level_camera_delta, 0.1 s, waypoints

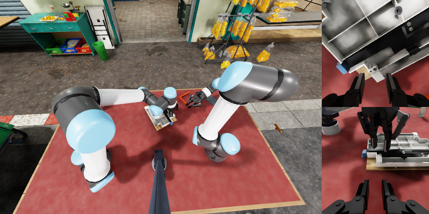R 240 742 521, -78 47 -42, -47 0 88, 20. L 86 765 456, 11 99 8, 4 -8 100, 34. Camera 852, 0 83 56, 100 0 0

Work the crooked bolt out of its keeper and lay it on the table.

R501500500500500500500 L503501501498491501501
